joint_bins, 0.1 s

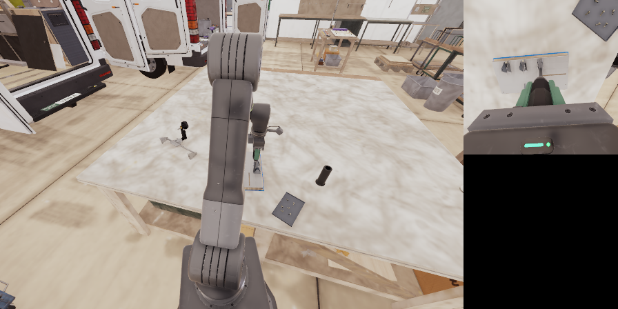R joints 17 40 86 0 54 -97, 517 -211 155, 0 -1 -100, -98 17 0, 32. Torso joints 449. Base. Camera -87 -11 736, 73 -10 -68, -13 -99 0

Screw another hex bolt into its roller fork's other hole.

128 128 128 128 128 128 53 128 128 128 128
